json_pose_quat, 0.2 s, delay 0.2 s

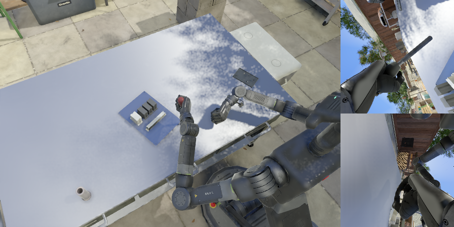R 459 73 40, 39 72 -58, -85 52 8, 0, tips 18 39 106, 20 51 108, 7 45 62, -10 43 56, -22 41 51. L 589 247 187, 91 28 -30, -32 94 -9, 0, tips 35 -62 103, 20 -35 71, 6 -34 71, -9 -30 67, -21 -29 65. Base. Camera 28 654 1244, 41 -28 -87, -50 -86 4
{"right": {"position": [0.459, 0.073, 0.040], "rotation": [0.380, -0.418, 0.785, 0.253], "gripper": 0.000, "thumb": [0.018, 0.039, 0.106], "index": [0.020, 0.051, 0.108], "middle": [0.007, 0.045, 0.062], "ring": [-0.010, 0.043, 0.056], "little": [-0.022, 0.041, 0.051]}, "left": {"position": [0.589, 0.247, 0.187], "rotation": [0.588, -0.157, 0.791, 0.060], "gripper": 0.000, "thumb": [0.035, -0.062, 0.103], "index": [0.020, -0.035, 0.071], "middle": [0.006, -0.034, 0.071], "ring": [-0.009, -0.030, 0.067], "little": [-0.021, -0.029, 0.065]}, "base": [0.000, 0.000, 0.000]}

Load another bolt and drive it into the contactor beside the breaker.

{"right": {"position": [0.449, 0.097, 0.009], "rotation": [0.386, -0.482, 0.746, 0.251], "thumb": [0.018, 0.042, 0.104], "index": [0.020, 0.048, 0.106], "middle": [0.007, 0.044, 0.063], "ring": [-0.010, 0.044, 0.055], "little": [-0.021, 0.040, 0.051]}, "left": {"position": [0.543, 0.171, 0.170], "rotation": [0.589, -0.113, 0.800, -0.032], "thumb": [0.034, -0.065, 0.102], "index": [0.022, -0.043, 0.056], "middle": [0.006, -0.045, 0.056], "ring": [-0.011, -0.040, 0.050], "little": [-0.022, -0.041, 0.046]}}
